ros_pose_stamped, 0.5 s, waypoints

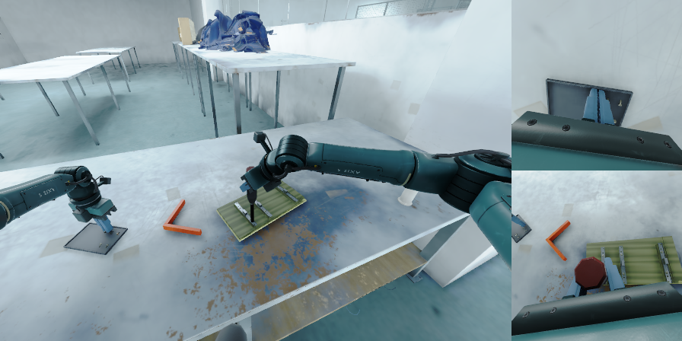R 557 -34 940, 50 40 -76, 63 -78 0, 30. L 584 441 775, 0 0 -100, -33 -94 0, 2. Base. Camera 116 -9 1299, 82 -8 -57, -10 -99 0
right_pose: {position: {x: 0.5568, y: -0.0344, z: 0.9405}, orientation: {x: -0.885, y: -0.315, z: -0.323, w: 0.114}}
right_gripper: {position: 0.0296}
left_pose: {position: {x: 0.5837, y: 0.4411, z: 0.7750}, orientation: {x: -0.986, y: 0.167, z: -0.001, w: 0.001}}
left_gripper: {position: 0.0016}
base: {forward: 0.0000, left: 0.0000, turn_left: 0.000}

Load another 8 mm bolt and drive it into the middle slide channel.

right_pose: {position: {x: 0.5574, y: -0.0344, z: 0.9342}, orientation: {x: -0.887, y: -0.313, z: -0.321, w: 0.112}}
right_gripper: {position: 0.0010}
left_pose: {position: {x: 0.5832, y: 0.4418, z: 0.7721}, orientation: {x: -0.986, y: 0.167, z: 0.000, w: -0.001}}
left_gripper: {position: 0.0002}
base: {forward: 0.0000, left: 0.0001, turn_left: 0.000}
